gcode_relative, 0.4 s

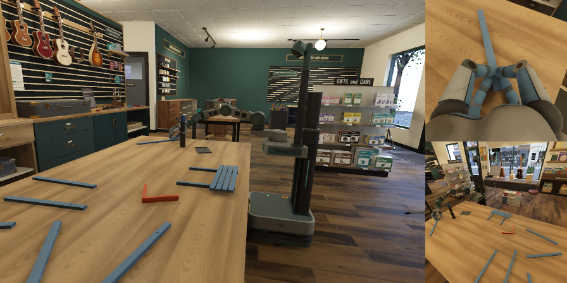R 919 96 29, 66 48 -58, 8 -81 -58, 19, tips 0 -13 153, 10 0 152, 0 25 158, -25 0 158. Base. Camera 275 1819 398, 16 -96 -21, -98 -18 4

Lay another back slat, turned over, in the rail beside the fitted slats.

G91 G1 X-51.8 Y-7.9 Z0.4 A0.0 B0.0 C0.0 S3.8
